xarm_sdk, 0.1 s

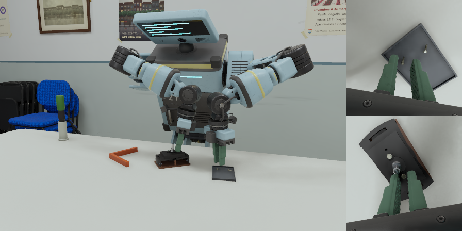R 438 58 63, 3 -21 -98, -96 -28 3, 12. L 458 219 38, -5 4 -100, 66 75 0, 20. Base. Camera 1408 363 397, -93 -31 -20, -32 95 0
right.set_servo_cartesian([437.5, 58.2, 63.4, 178.5, -12.1, -73.6])
right.set_gripper_position(93)
left.set_servo_cartesian([457.8, 219.0, 37.9, -180.0, -3.8, 138.8])
left.set_gripper_position(154)
base.move(0.0, 0.0, 0.0)

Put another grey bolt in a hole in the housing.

right.set_servo_cartesian([437.4, 58.4, 63.5, 178.5, -12.1, -73.6])
left.set_servo_cartesian([455.7, 220.9, 26.9, -180.0, -0.9, 136.8])
left.set_gripper_position(127)
base.move(0.0, -0.1, 0.0)
